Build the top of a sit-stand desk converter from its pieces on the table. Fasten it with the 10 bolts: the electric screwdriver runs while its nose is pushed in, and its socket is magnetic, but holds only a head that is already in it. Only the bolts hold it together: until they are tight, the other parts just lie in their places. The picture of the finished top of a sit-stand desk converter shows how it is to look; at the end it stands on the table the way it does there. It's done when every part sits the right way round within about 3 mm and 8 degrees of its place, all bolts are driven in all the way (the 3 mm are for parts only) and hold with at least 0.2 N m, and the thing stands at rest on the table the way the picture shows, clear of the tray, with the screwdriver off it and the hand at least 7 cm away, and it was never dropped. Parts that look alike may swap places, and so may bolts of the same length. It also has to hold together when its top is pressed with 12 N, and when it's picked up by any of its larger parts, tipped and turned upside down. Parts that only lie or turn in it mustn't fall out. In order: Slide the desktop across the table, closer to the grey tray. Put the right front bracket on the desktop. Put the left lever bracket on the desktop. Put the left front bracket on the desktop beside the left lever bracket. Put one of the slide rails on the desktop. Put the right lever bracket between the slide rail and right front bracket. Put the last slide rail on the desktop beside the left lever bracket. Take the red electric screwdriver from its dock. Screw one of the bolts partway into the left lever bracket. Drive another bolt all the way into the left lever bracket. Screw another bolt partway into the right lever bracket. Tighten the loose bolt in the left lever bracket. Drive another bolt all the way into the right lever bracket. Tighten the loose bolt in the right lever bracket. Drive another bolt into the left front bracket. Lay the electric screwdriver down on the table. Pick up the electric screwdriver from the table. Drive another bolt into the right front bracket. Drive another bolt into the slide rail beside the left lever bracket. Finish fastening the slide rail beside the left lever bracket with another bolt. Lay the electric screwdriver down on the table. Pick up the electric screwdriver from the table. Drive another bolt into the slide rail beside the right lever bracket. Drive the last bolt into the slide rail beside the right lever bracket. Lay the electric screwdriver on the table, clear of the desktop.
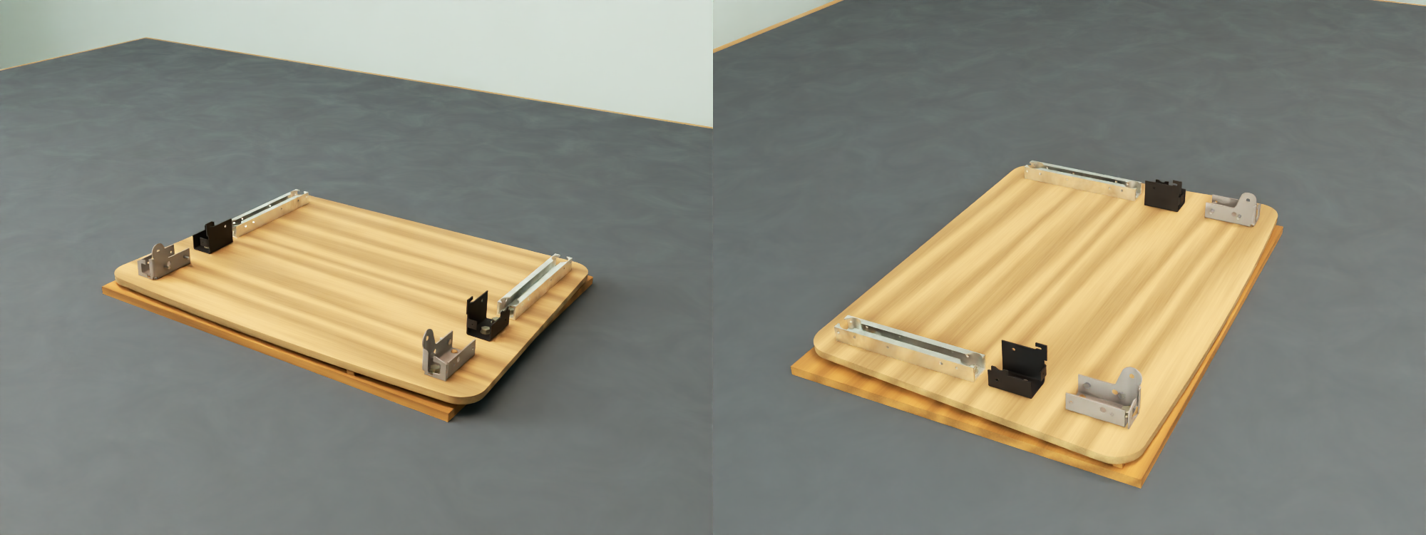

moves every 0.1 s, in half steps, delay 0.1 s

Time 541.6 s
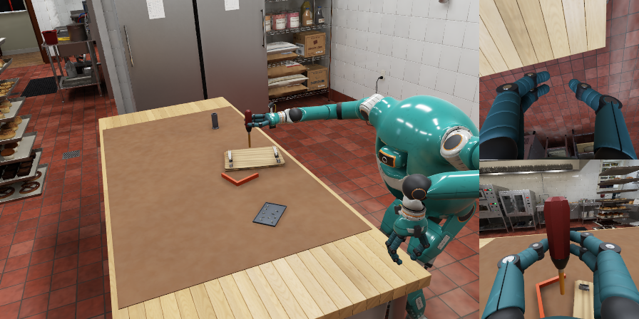C527 R498663664404500472472500596024t500479645i512521646m488521646e620674716 L607695461500600500600500507029t500524645i512478646m488477646e680626448

B500518500
B500516500
B500515500
B500513500
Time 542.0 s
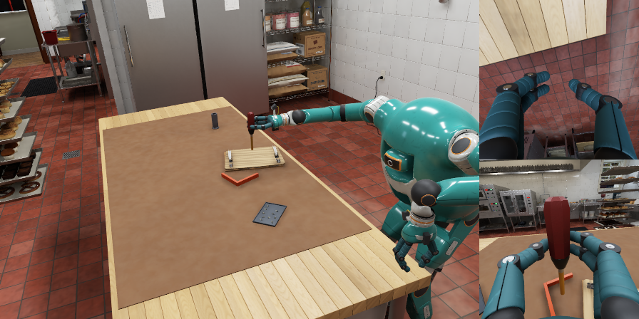C527 R501663657404500472472500596024t500479645i512521646m488521646e622674709 L610695454500600500600500507029t500524645i512478646m488477646e683626442

B500511500
B501509500
B501507500
B500505500
